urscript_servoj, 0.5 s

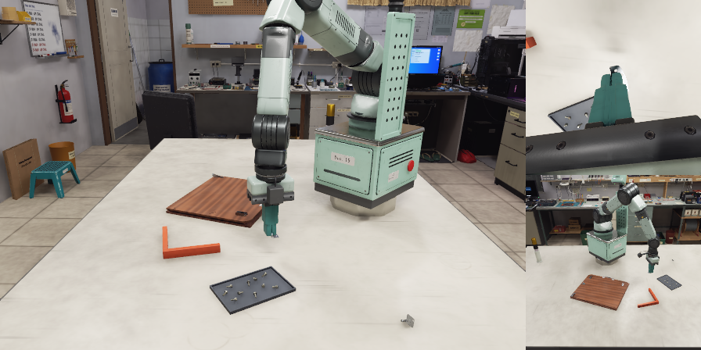R joints -77 52 21 108 -39 26 -25, -26 429 75, 0 0 -100, -48 -88 0, 0. Camera -596 1012 487, 67 -66 -33, -70 -72 1
servoj([-1.3433, 0.9162, 0.3663, 1.8909, -0.6808, 0.4557, -0.4433])
rq_move(254)

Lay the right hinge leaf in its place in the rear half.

servoj([-1.2604, 0.9070, 0.2988, 1.8724, -0.5671, 0.4498, -0.2938])
